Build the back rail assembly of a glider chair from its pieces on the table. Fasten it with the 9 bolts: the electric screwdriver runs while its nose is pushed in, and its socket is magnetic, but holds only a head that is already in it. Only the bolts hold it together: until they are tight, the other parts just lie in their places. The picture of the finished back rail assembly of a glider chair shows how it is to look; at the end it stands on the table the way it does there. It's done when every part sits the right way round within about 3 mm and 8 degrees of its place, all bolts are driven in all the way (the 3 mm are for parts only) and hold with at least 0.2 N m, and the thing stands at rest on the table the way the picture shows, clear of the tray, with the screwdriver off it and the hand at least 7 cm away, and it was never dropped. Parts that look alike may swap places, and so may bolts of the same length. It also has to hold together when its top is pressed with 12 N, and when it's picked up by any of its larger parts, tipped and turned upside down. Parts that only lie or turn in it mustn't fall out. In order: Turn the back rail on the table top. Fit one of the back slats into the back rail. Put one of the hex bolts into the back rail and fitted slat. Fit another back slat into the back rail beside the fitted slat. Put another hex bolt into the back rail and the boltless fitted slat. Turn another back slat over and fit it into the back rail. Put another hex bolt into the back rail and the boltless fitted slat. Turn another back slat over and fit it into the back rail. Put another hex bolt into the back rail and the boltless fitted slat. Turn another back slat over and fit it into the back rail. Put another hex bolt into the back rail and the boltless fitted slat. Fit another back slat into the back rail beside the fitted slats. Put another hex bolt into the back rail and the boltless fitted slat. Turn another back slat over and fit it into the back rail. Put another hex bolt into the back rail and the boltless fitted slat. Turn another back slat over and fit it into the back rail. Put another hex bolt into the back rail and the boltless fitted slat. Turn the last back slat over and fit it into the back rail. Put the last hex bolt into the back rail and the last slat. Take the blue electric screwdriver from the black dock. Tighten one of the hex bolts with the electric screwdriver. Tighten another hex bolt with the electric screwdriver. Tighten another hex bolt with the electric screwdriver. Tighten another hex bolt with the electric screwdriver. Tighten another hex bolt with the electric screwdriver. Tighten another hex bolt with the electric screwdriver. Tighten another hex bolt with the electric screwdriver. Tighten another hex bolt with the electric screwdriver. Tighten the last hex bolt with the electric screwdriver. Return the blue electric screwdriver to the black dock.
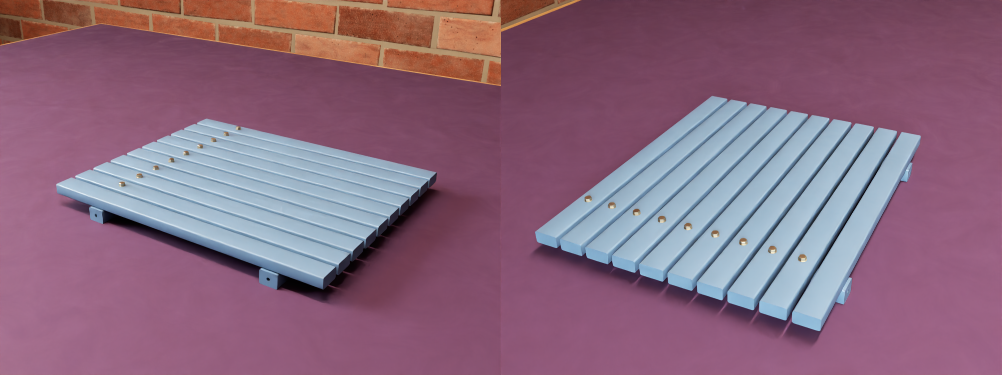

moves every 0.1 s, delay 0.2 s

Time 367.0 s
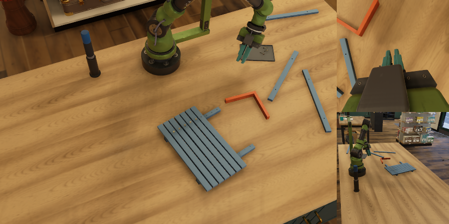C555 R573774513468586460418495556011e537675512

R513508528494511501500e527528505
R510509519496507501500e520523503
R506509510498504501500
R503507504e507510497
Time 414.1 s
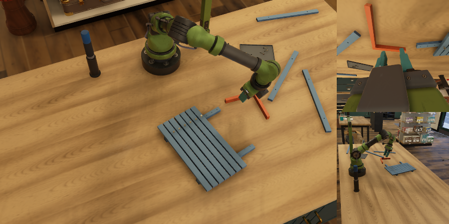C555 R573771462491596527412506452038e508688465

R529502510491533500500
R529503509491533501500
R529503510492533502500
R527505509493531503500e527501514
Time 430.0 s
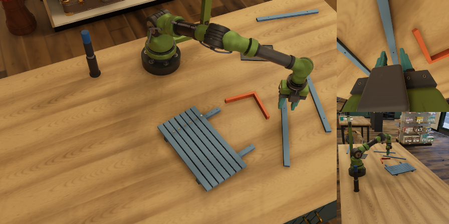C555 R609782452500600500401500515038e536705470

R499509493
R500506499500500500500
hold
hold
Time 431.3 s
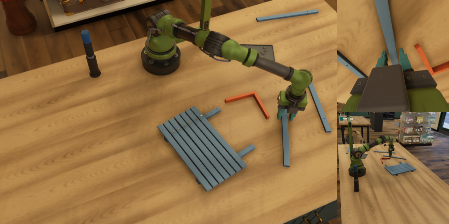C555 R608787447500600501401500515032e536709468

hold
R500500500500500500497
hold
R500500500500500500497
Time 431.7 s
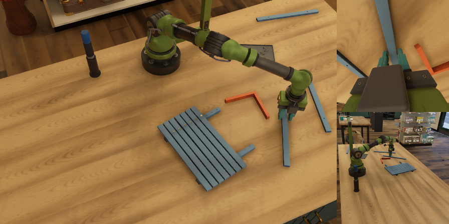C555 R608787447500600501401500515026e536709468

hold
R500500500500500500497
hold
R500500500500500500497
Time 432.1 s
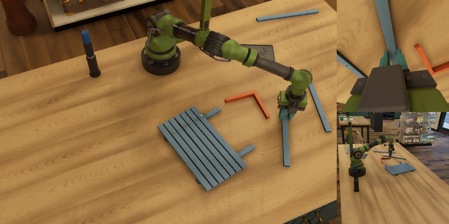C555 R608787447500600501401500515021e536709468

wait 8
R499498500
R499495500
R500489500
R500481500
R497476500
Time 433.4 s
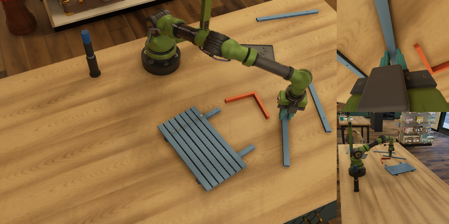C555 R608786447500600501401500515021e536708469

R492474499500498501500
R485474498500495502500
R475479497500493504500
R464485495500490505500
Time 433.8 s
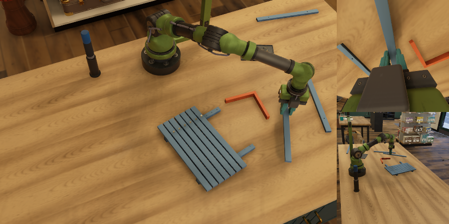C555 R606775447499600501401499512021e532701470

R455490495500487506500e469479494
R451494495500485507500
R450497494500485507500
R450499494499485507500
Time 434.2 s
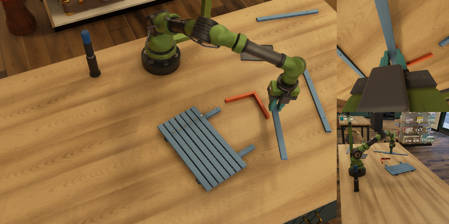C555 R588769445492600500400492495021e520691468

R449500494499485507500
R449501493498485507500e469483504
R448503493498485506500
R449504494498485506500
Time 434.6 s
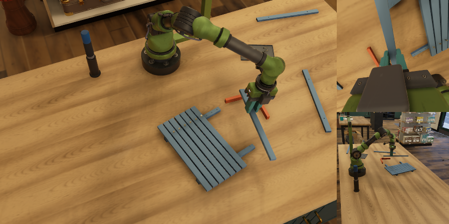C555 R566769442483598495406482473021e506682469

R453506494497486506500
R460509495497488505500
R470511497498492504500
R481511499499495503500
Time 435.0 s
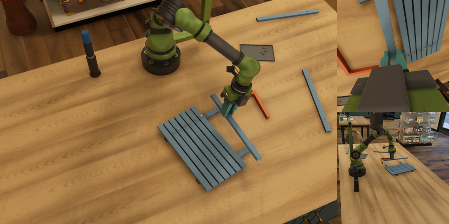C555 R544771440477596486416473453021e495676474

R490509500
R497506500e497503496
R500502500500500500500
R500500500
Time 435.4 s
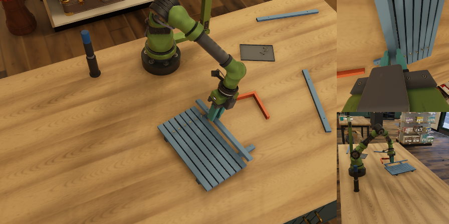C555 R537776439474595483420470448021e493676473

hold
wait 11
R501501500
R502505501
R503508503
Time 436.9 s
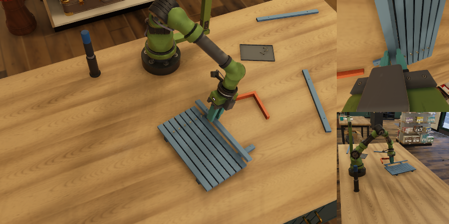C555 R537776439474595484420470448021e493676473

R503510504
R503510503499499499500
R502507501
R500504500500500500500
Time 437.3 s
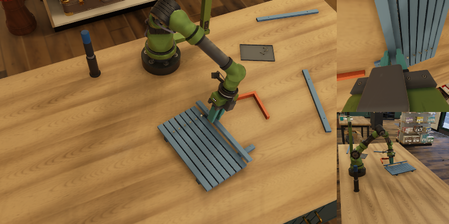C555 R538780440475595483420470448021e495678471

R500503500
hold
R500501500
R500501500
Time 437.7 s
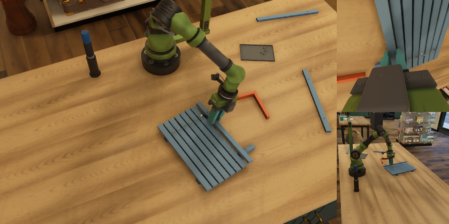C555 R538782441475595483420470448021e495679470

R500502501
R500502501500500500507
hold
hold
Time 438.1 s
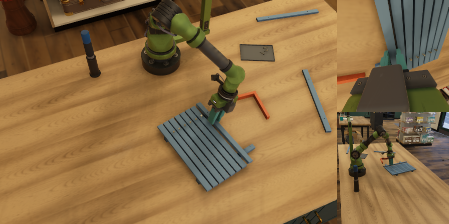C555 R538783441475595483420470448021e496679470

hold
hold
hold
hold
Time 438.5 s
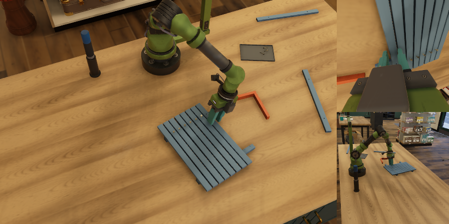C555 R538783441475595483420470448028e496679470

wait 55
R500498500
R500495500
R501491502500498500483
R503487505500494500500
R507485511501488499500
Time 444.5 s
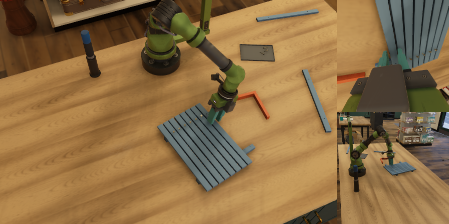C555 R538781441475595483420470448028e495678472

R512486519502480498500e494489512
R515489525502474499500
R518493529502470499500
R520496531502467498500e496494508
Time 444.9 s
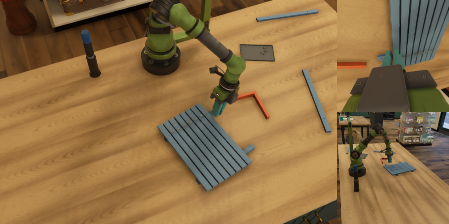C555 R542775447481596479435472430011e493673477

R520498533503466499500
R520498533503466499500
R521497532504466499500
R521498531504466500500
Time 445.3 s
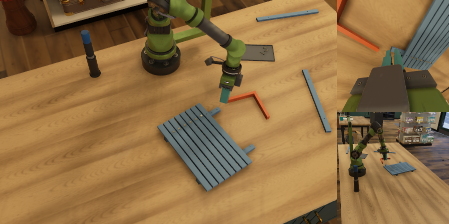C555 R551773462495597476478476406011e492670480

R520499532503466501500e503505492
R520500533503467501500
R520500532503467501500
R520500532503466501500
